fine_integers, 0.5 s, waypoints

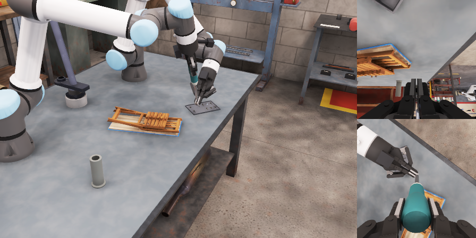R 593 39 298, 0 44 -90, 61 -71 -35, 34. L 583 150 106, 2 -75 -66, 100 3 -1, 2. Camera 1077 -1069 772, -38 78 -51, 89 45 3
59285,3926,29791,-25538,-8736,-2016,3379,58327,15019,10622,16845,17399,-7745,177

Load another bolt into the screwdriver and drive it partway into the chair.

59259,3922,29849,-25519,-8734,-2022,0,58788,14444,12745,16846,17398,-7745,0
